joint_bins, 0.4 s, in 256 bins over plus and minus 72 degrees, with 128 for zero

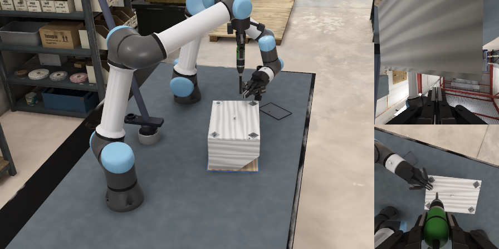R joints 44 19 57 75 90 28, 412 100 427, 1 -1 -100, 28 -96 1, 35. L joints -11 14 114 51 32 10, 430 146 206, -34 -93 -12, 94 -35 2, 2. Camera 736 -1582 1143, -28 80 -53, 95 29 -6

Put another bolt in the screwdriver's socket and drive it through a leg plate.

128 128 128 128 128 128 75 130 128 128 128 126 129 1
